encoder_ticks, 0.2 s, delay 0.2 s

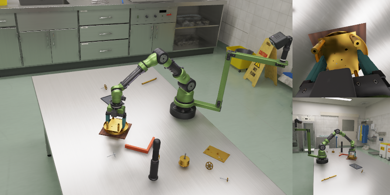R joints 37 41 -4 89 -13 59 -66, 369 -307 40, 0 -1 -100, 15 -99 1, 85. Camera 1715 333 1079, -82 -28 -50, -36 93 7
2471,2510,2008,3060,1899,2719,1298,85

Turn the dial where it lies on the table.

2471,2507,2008,3061,1899,2721,1297,94
